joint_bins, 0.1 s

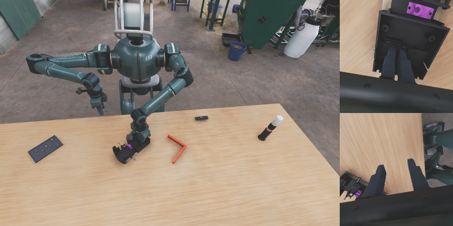R joints 119 62 -108 130 -76 87 156, 339 -229 151, 0 0 -100, -100 0 0, 41. L joints 104 2 -120 74 -66 67 10, 497 -18 49, 0 0 -100, -80 -61 0, 7. Torso joints 282. Base. Camera 1005 12 863, -64 15 -75, 16 99 6

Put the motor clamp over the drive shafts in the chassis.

128 128 128 128 128 128 128 95 127 128 128 128 128 128 128 11 128 128 128 128
